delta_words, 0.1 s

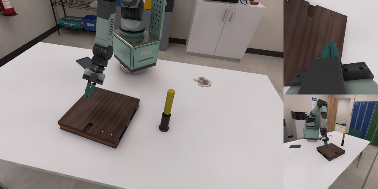R -229 575 657, -32 80 -51, -93 -36 1, 6. Camera 684, 4 65 76, 100 -5 0

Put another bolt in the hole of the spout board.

R right 14 up 4 near 55 tipnear 8 cw 3 tipright 4 close 3
